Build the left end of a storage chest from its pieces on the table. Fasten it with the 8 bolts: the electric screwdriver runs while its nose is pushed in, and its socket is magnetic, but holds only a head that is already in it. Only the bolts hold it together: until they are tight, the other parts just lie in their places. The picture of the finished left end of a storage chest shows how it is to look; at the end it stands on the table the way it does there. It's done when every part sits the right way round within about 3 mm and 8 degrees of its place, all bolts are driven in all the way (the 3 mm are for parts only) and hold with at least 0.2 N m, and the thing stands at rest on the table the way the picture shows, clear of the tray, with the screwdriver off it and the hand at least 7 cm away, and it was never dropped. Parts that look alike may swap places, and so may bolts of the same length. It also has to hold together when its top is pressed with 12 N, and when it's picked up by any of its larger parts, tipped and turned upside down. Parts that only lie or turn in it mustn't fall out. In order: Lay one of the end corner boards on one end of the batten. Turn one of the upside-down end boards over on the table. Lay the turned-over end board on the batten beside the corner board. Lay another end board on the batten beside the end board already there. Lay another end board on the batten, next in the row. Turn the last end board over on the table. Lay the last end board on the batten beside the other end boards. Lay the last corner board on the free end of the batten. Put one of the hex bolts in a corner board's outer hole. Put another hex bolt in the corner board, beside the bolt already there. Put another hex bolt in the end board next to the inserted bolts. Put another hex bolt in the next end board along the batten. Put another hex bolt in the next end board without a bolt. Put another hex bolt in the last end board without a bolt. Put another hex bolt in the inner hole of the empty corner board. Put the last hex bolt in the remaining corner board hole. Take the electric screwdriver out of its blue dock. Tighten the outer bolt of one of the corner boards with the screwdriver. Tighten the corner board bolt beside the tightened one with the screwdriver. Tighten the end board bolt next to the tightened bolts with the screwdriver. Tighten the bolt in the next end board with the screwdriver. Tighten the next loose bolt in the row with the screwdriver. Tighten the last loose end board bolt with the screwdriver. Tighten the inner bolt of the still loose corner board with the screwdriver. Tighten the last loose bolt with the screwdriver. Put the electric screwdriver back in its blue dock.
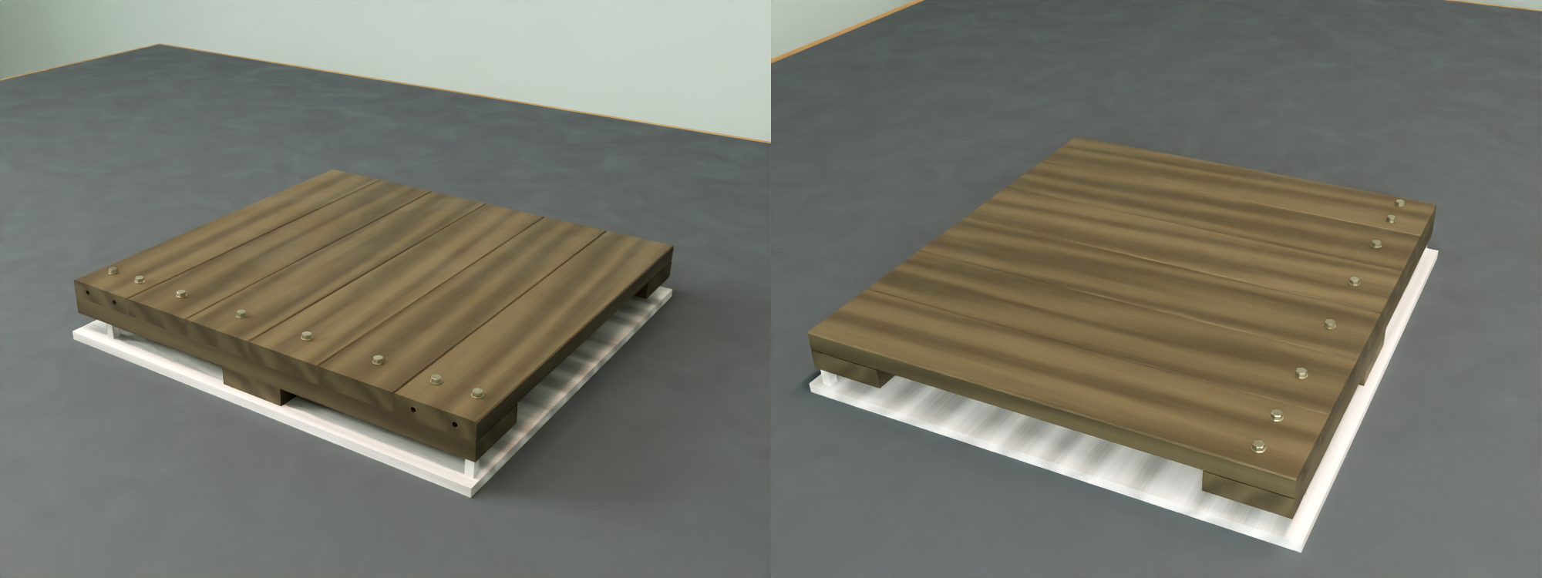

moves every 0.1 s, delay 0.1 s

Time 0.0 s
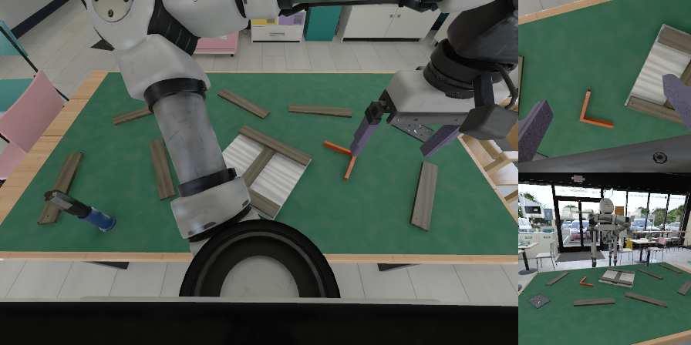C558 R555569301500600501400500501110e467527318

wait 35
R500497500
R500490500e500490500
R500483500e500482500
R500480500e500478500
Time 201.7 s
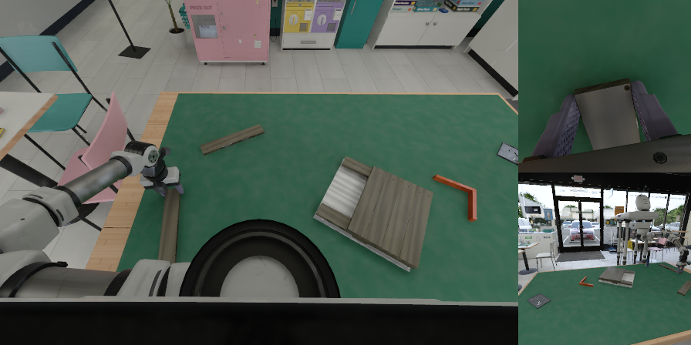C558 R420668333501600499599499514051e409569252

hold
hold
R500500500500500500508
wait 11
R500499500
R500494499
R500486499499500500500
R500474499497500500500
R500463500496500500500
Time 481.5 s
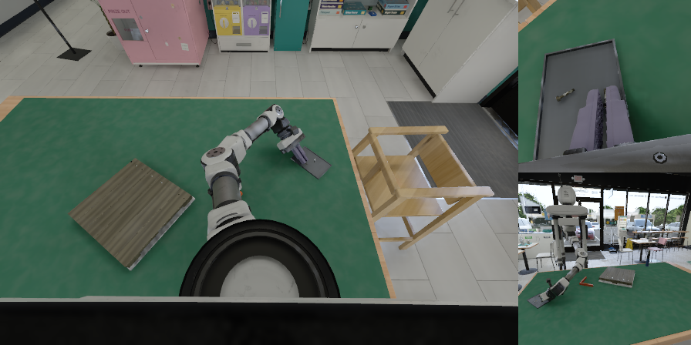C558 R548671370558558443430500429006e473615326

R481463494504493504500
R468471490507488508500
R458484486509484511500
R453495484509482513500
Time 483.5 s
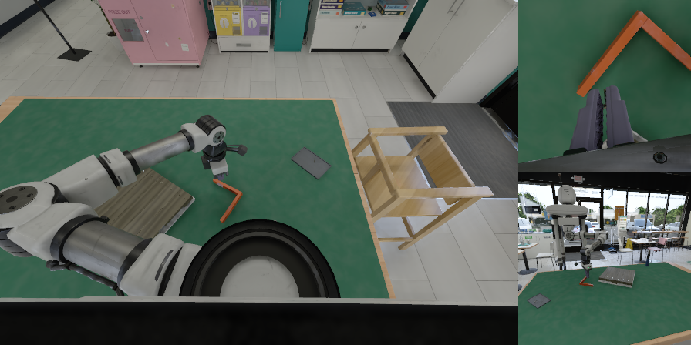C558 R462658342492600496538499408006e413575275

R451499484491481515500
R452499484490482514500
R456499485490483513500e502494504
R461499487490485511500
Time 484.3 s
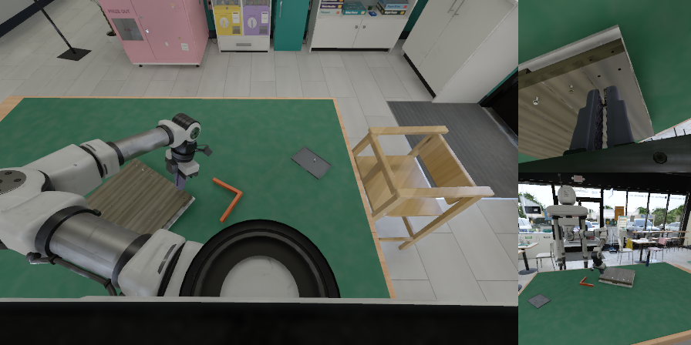C558 R429657331469588465574499433006e414567276

R498513500
R499510500
R500505500
hold
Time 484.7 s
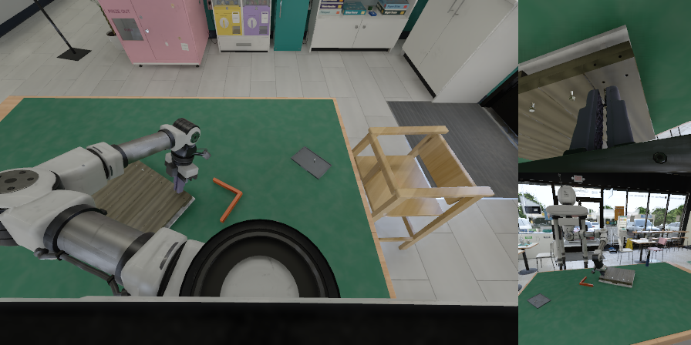C558 R428662331468587462576499435006e414570278

hold
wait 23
R500501500
R500501500501500501500
R500502500502500502500
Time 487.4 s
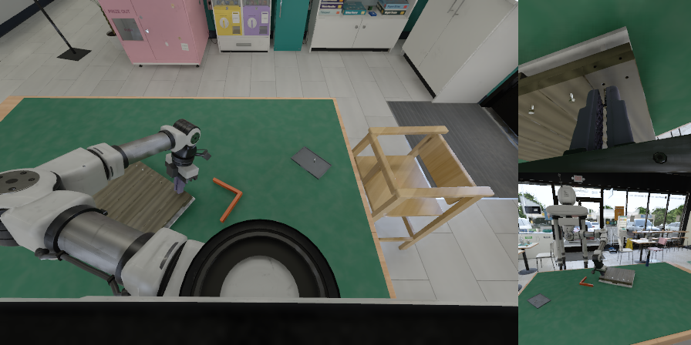C558 R428662331468587463576499435006e414570278

R500502500503500503500
R500502500503500503500
R500502500
R499502500
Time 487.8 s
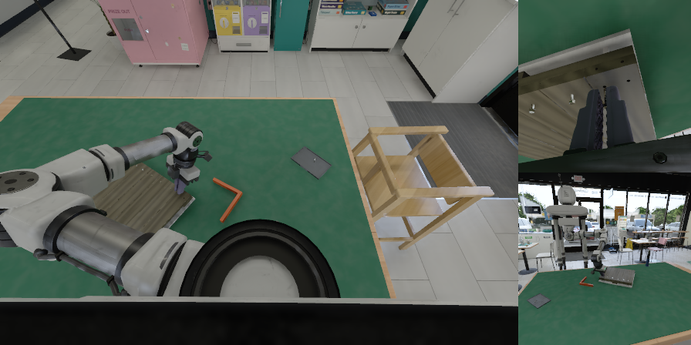C558 R428663331465587466575505435006e414570278

R500502500
R500502500
R500502500
R500502500
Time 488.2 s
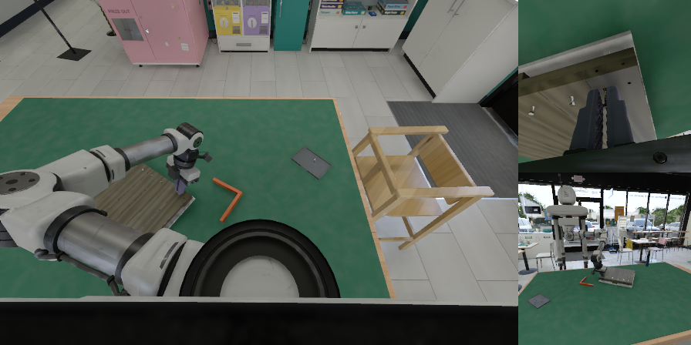C558 R427664331465587466575505435006e414570278

R500502500
R500502500
hold
hold
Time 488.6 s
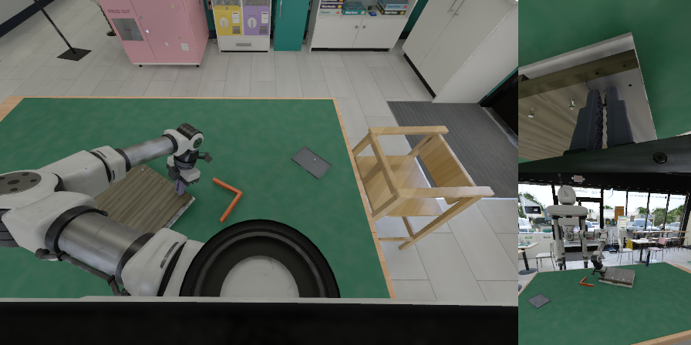C558 R427665331465587466575505435006e414570278

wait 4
R500501500
hold
R500501500500500500515
R500501500500500500507
hold
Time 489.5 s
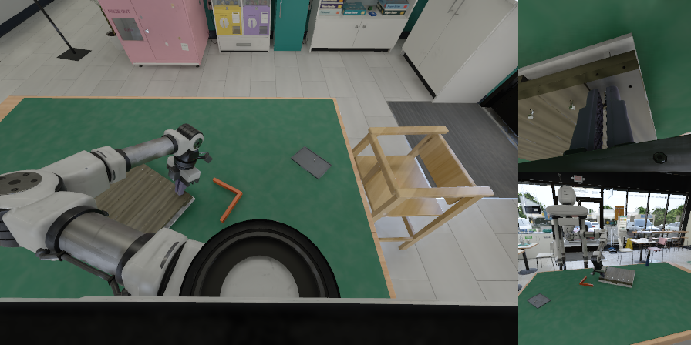C558 R427665331465587466575505435006e414571278

hold
hold
hold
hold
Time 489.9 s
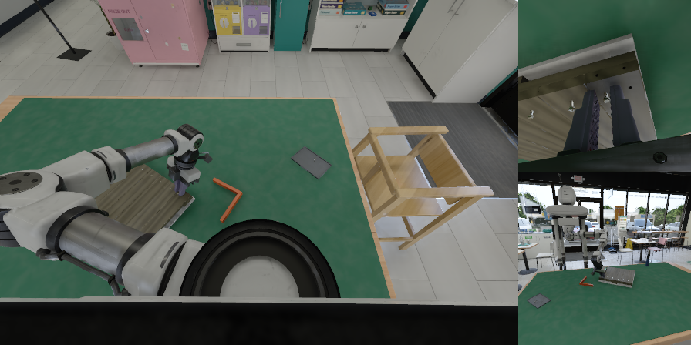C558 R427665331465587466575505435013e414571278

hold
hold
hold
hold
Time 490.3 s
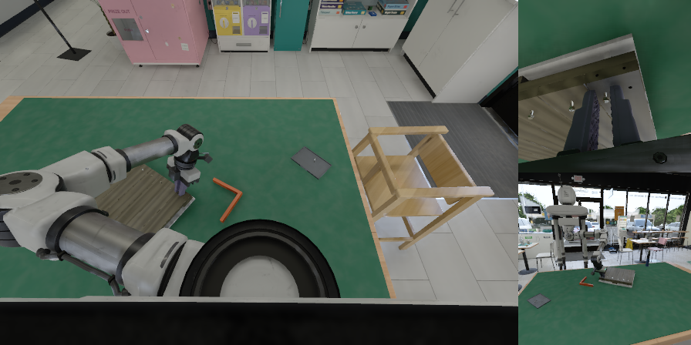C558 R427665331465587466575505435013e414571278

hold
hold
hold
hold
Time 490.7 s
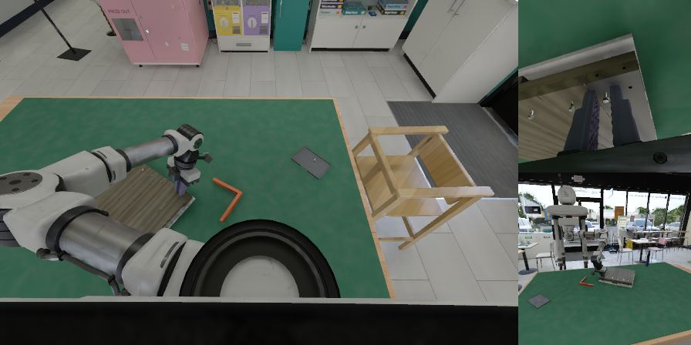C558 R427665331465587466575505435013e414571278

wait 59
R500498500
R500494500499499499500
R502488501498500498500
R508482503499504496500
R519482506500510494500
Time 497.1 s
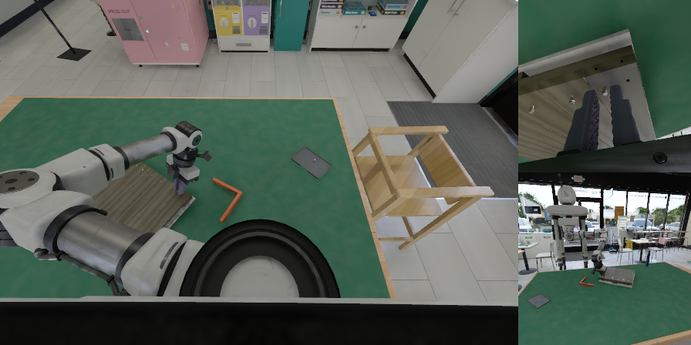C558 R428662331466587465575502434013e414570278

R532490510502518493500e501496502
R542497514505525493500
R547500516506529492500
R549500517505530491500
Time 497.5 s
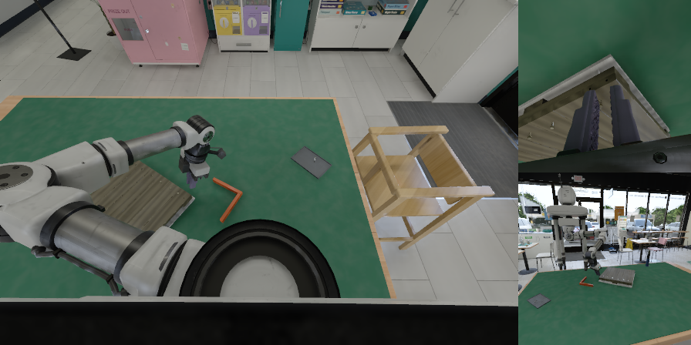C558 R442658335467592478555500416013e415567279

R550501517504530490500
R550501517503530490500e505508514
R550500517502530490500
R550499516501529490500
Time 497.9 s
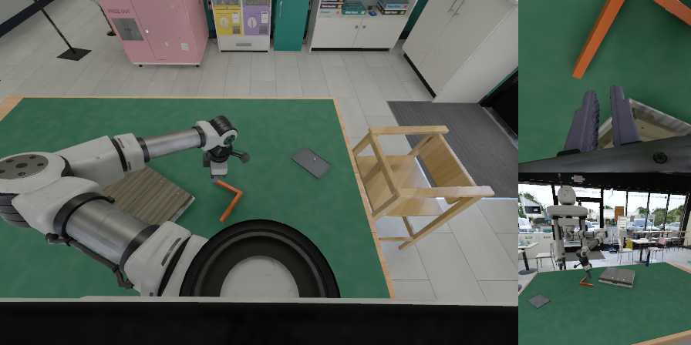C558 R462658342474596496515499401013e416568284

R549499516500529489500
R550500516498530489500
R549501517497530490500
R550501517497530490500
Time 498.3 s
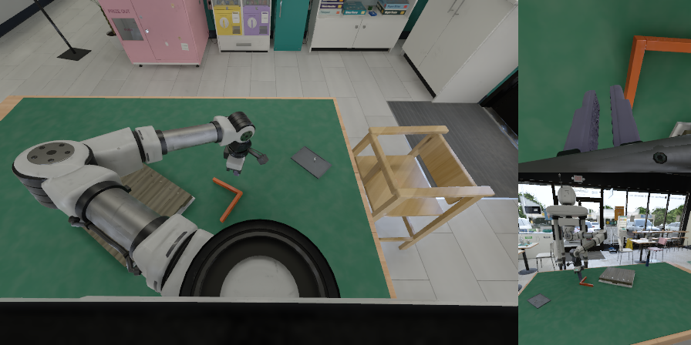C558 R482657349488599502473499404013e420571292

R550501517496530490500e519515529
R550501517495530491500
R549500517494529492500
R550500516493529492500
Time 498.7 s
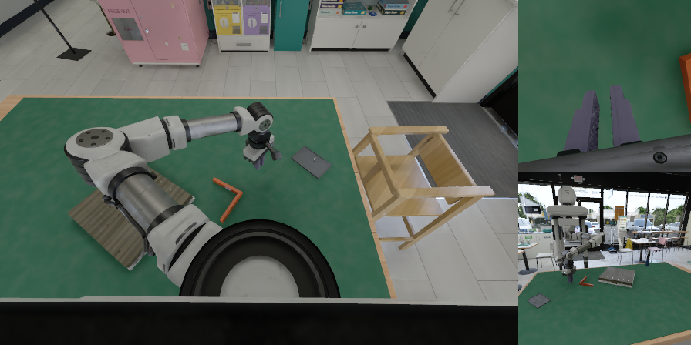C558 R503658355501600498435499424013e428576305

R550500516492530493500
R550500517492530494500
R549500517491530495500
R549500517491530496500
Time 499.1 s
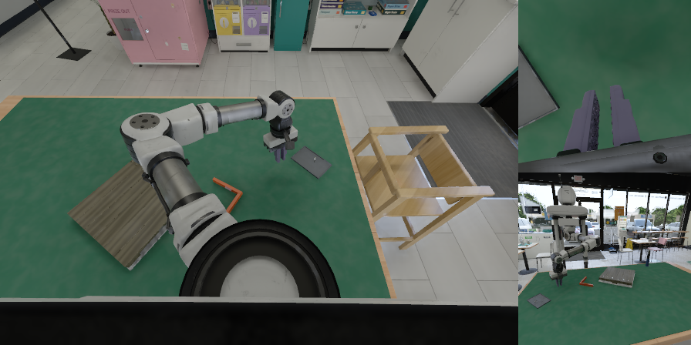C558 R523657362507599484410499456013e443580319

R549500517491530497500
R548500516491530498500
R548500516490529499500
R545500515491527500500
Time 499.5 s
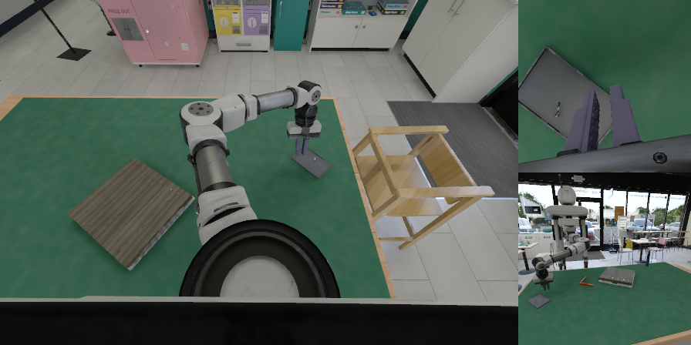C558 R542657369501595469400500498013e467584333

R538502513493522501500
R528507510495517501500
R518515507497512501500
R511522504499507501500
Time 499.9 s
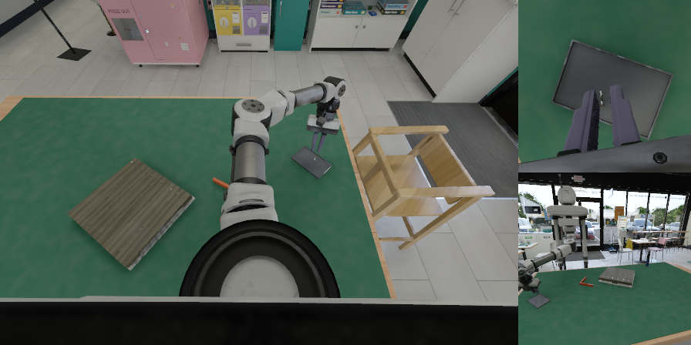C558 R556659374490591460404501527013e495587339

R505527502
R502526501
R500521501500500500500
R500514500
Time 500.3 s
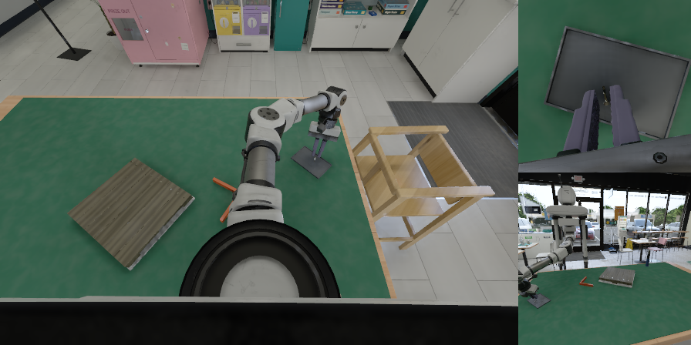C558 R559669374487591460405500530013e503592338

R499507500
hold
hold
hold
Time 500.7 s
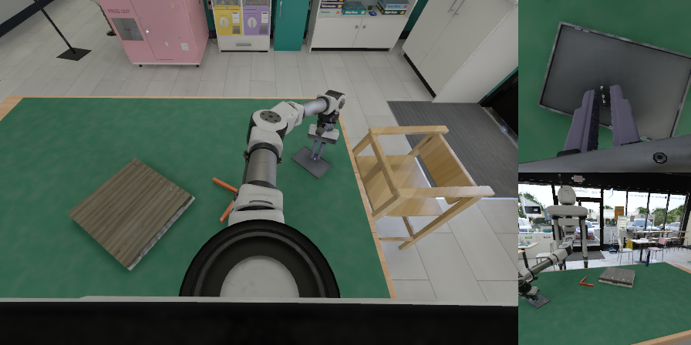C558 R558672374487591460405500531013e504594337

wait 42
R502501500
R503503500
R502504500
R500505500
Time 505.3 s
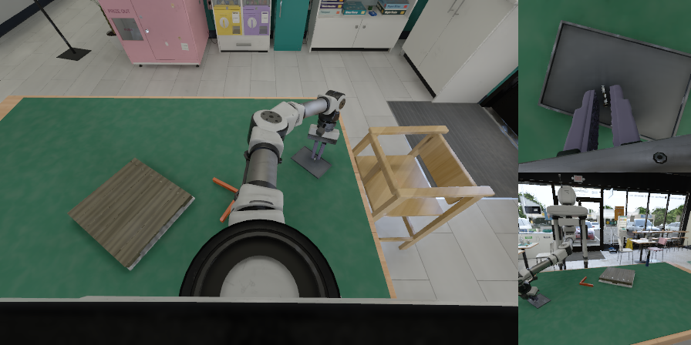C558 R559672374487591460405500531013e505594337

R500504500
R500504500
R500503500
hold
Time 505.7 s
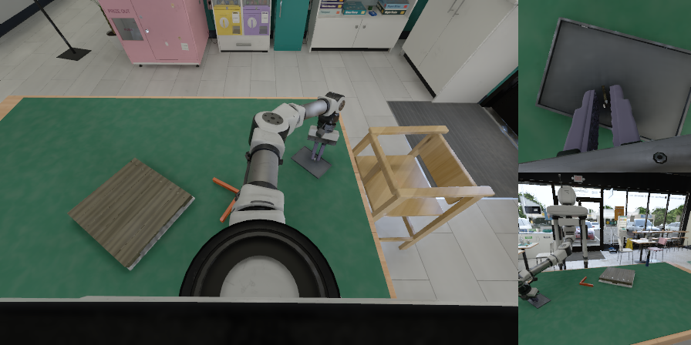C558 R559674374487591460405500531013e505595337

R500501500
R500502500
hold
R500502500
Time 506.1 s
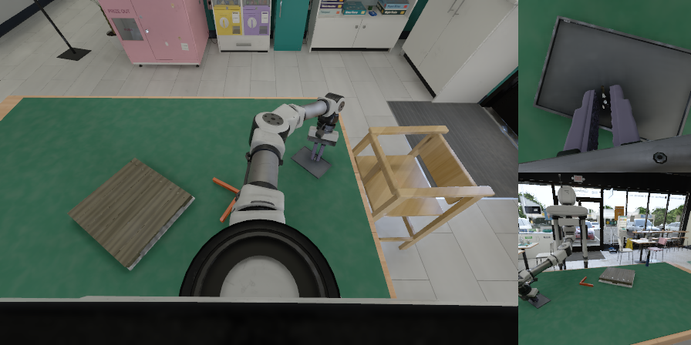C558 R559675374487591460405500531013e506596337

R500502499
R500500500
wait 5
R500500500500500500487
hold
hold
hold
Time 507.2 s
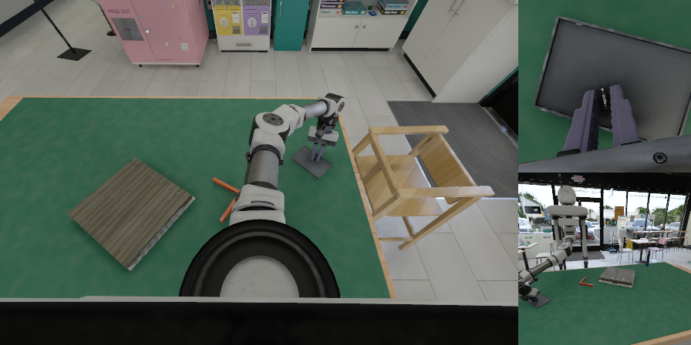C558 R559675374487591460405500531012e506596337

hold
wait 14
R500498499
R500493499
R500489500500498500500
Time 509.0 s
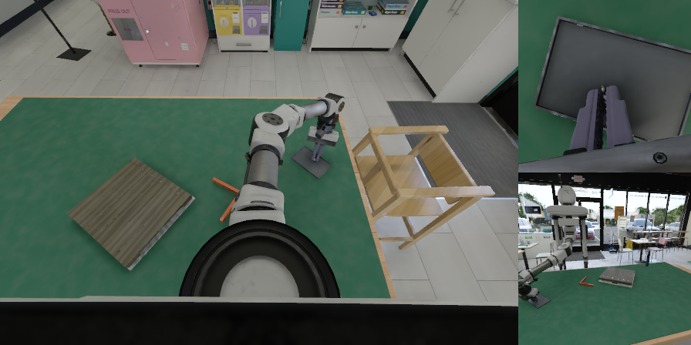C558 R559674374487591460405500531006e505596337

R500488500500492500500
R500491499500485500500
R499495498500476500500
R499498496500471500500
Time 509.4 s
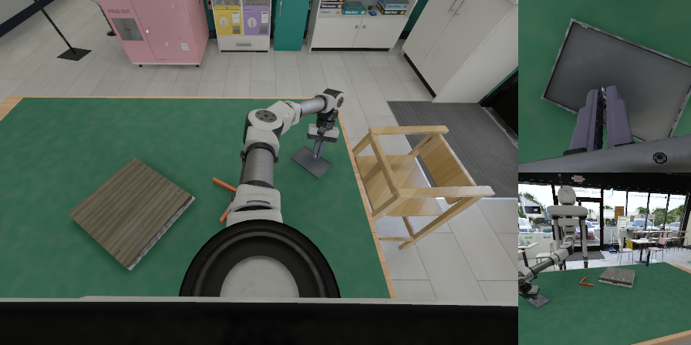C558 R559670374493591459401500517006e502594338

R498500496499468500500
R499500496499468499500
R499500496500468499500
R499499496500468500500
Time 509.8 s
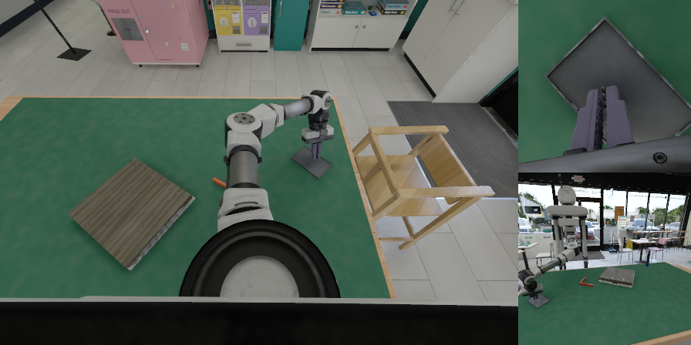C558 R559670372512591460404500472006e490595337

R499499496500468500500
R499500496500468500500
R499501496500469500500
R499502497500472499500
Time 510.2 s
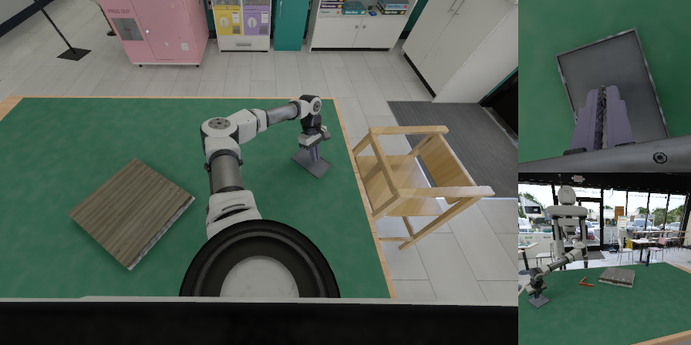C558 R558670371527591469426500433006e475596334

R499505497500479499500
R500508498499487500500
R500510499
R500510500500498500500
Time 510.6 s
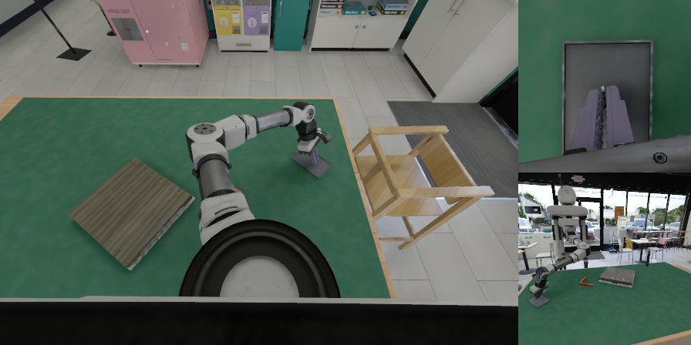C558 R558672370535591477446500416006e467598330

R500508500
R500505500500500500515
R500502500500501500507
hold
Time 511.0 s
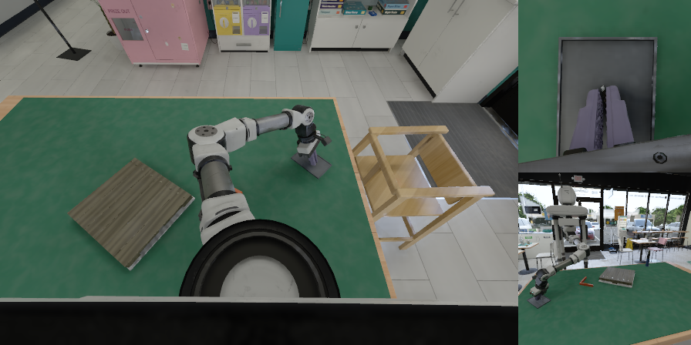C558 R558675370535591477446500416006e467599330

hold
hold
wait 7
R500499500499500498500
R500498500497500495500
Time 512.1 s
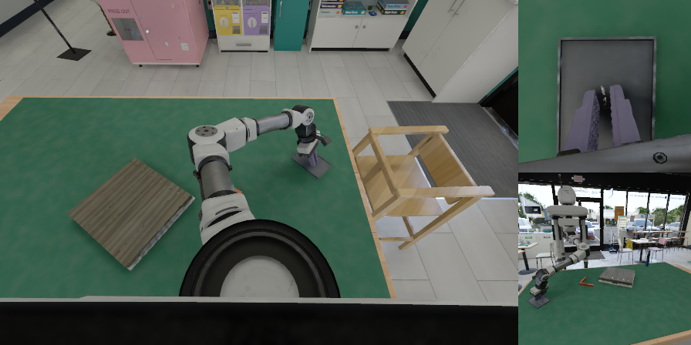C558 R558675370535591477446500416013e467599330

R499497500494499490500
R499496500492500487500
R499495500490500485500
R499495500490500484500
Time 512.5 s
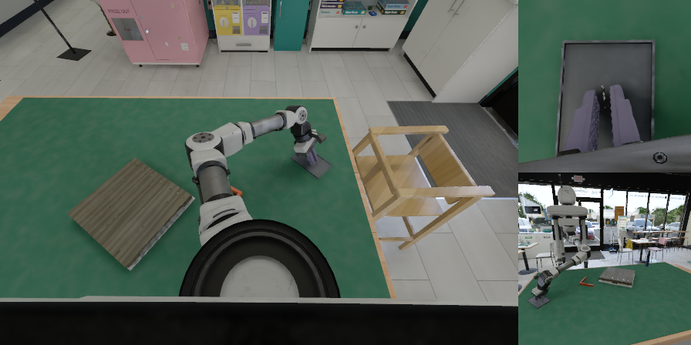C558 R558674370546584471446500416013e465604328

R498496499489500483500
R499495499490500484500
R500496499492500487500
R500497500494500490500
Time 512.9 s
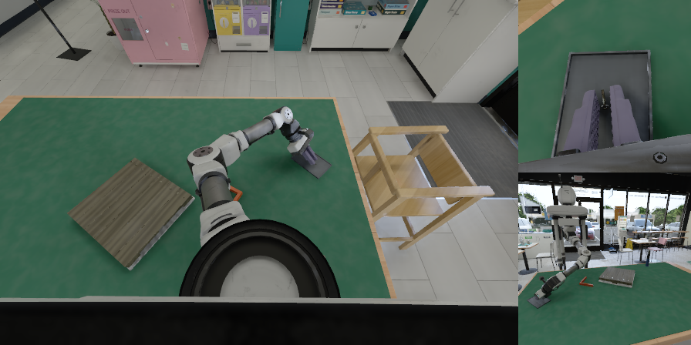C558 R558671370563566460446500416013e466613324

hold
R500499500499500498500
hold
hold
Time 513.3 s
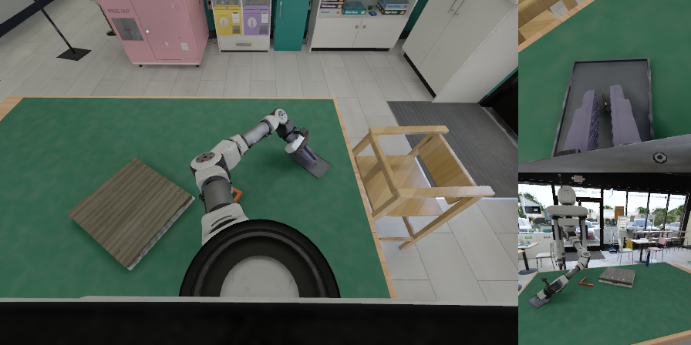C558 R557670370569558456446501416013e467616323

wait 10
R502502501
R503503502
R502504501499499500500
R501504500
